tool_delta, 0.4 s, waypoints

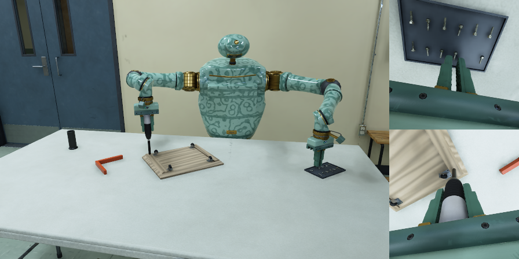R -229 420 1344, 0 100 -1, -98 0 -18, 31. L 530 551 1204, 0 100 0, -90 0 -44, 9. Base. Camera 578, -1 30 95, 100 2 0

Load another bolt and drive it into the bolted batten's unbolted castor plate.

R500500505500499500469 L500500509500500500501 B500500500
